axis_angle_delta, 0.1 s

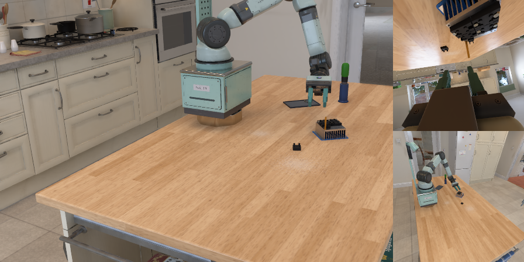R 434 -12 132, 24 -83 -50, 96 28 0, 42. Camera 955 -1664 642, -51 79 -34, 85 53 -4

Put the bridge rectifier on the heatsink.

position: 0.0 -1.6 0.8; rotation: 0.59 0.15 -0.80 9.4
